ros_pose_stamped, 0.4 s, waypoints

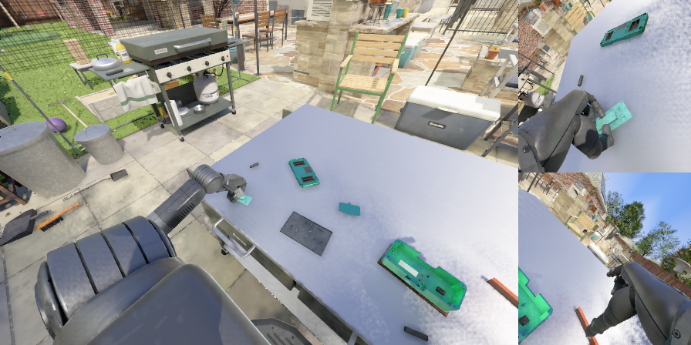R 507 -266 187, 46 0 -89, 87 20 45, 72, tips 15 -12 123, 15 106 124, 6 44 75, -10 40 67, -22 39 60. L 367 454 -2, 0 1 -100, -98 -19 0, 5, tips 18 -32 107, 18 -60 108, 6 -45 63, -10 -42 56, -22 -42 51. Base. Head 42 42. Camera 81 56 603, 51 50 -70, 67 -74 -4
right_pose: {position: {x: 0.5071, y: -0.2659, z: 0.1869}, orientation: {x: 0.614, y: 0.753, z: 0.152, w: 0.184}}
right_gripper: {position: 0.0720}
right_thumb: {thumb_x: 0.0151, thumb_y: -0.0123, thumb_z: 0.1230}
right_index: {index_x: 0.0154, index_y: 0.1056, index_z: 0.1237}
right_middle: {middle_x: 0.0061, middle_y: 0.0437, middle_z: 0.0746}
right_ring: {ring_x: -0.0097, ring_y: 0.0401, ring_z: 0.0665}
right_little: {little_x: -0.0217, little_y: 0.0393, little_z: 0.0598}
left_pose: {position: {x: 0.3670, y: 0.4541, z: -0.0017}, orientation: {x: -0.771, y: 0.637, z: 0.002, w: 0.004}}
left_gripper: {position: 0.0051}
left_thumb: {thumb_x: 0.0181, thumb_y: -0.0321, thumb_z: 0.1065}
left_index: {index_x: 0.0181, index_y: -0.0597, index_z: 0.1078}
left_middle: {middle_x: 0.0063, middle_y: -0.0446, middle_z: 0.0630}
left_ring: {ring_x: -0.0101, ring_y: -0.0418, ring_z: 0.0562}
left_little: {little_x: -0.0219, little_y: -0.0415, little_z: 0.0512}
base: {forward: 0.0000, left: 0.0000, turn_left: 0.000}
head: {pan: 0.732, tilt: 0.734}

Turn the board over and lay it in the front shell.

right_pose: {position: {x: 0.5075, y: -0.2631, z: 0.1877}, orientation: {x: 0.608, y: 0.757, z: 0.156, w: 0.183}}
right_gripper: {position: 0.0535}
right_thumb: {thumb_x: 0.0152, thumb_y: 0.0012, thumb_z: 0.1241}
right_index: {index_x: 0.0154, index_y: 0.0919, index_z: 0.1244}
right_middle: {middle_x: 0.0063, middle_y: 0.0438, middle_z: 0.0746}
right_ring: {ring_x: -0.0098, ring_y: 0.0402, ring_z: 0.0666}
right_little: {little_x: -0.0216, little_y: 0.0393, little_z: 0.0597}
left_pose: {position: {x: 0.3667, y: 0.4540, z: 0.0186}, orientation: {x: -0.771, y: 0.636, z: 0.003, w: 0.004}}
left_gripper: {position: 0.0000}
left_thumb: {thumb_x: 0.0181, thumb_y: -0.0389, thumb_z: 0.1031}
left_index: {index_x: 0.0193, index_y: -0.0508, index_z: 0.1034}
left_middle: {middle_x: 0.0063, middle_y: -0.0439, middle_z: 0.0635}
left_ring: {ring_x: -0.0106, ring_y: -0.0426, ring_z: 0.0557}
left_little: {little_x: -0.0214, little_y: -0.0410, little_z: 0.0516}
base: {forward: 0.0000, left: -0.0002, turn_left: 0.000}
